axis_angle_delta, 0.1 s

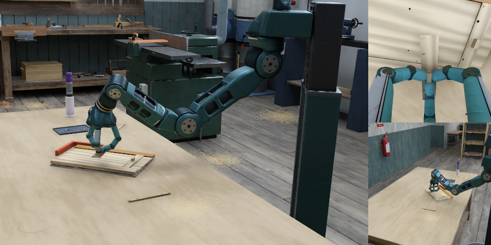R 595 194 63, 0 0 -100, -88 48 0, 9, tips 0 -14 136, 11 6 135, -10 6 135. Base. Camera 102 1718 593, 14 -96 -26, -99 -15 3

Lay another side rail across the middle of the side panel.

position: 1.3 -4.2 -0.9; rotation: -0.08 -0.01 -1.00 5.8; gripper: 0.0; thumb: 0.0 0.2 -0.1; index: -0.3 -0.2 -0.2; middle: 0.1 0.0 0.0
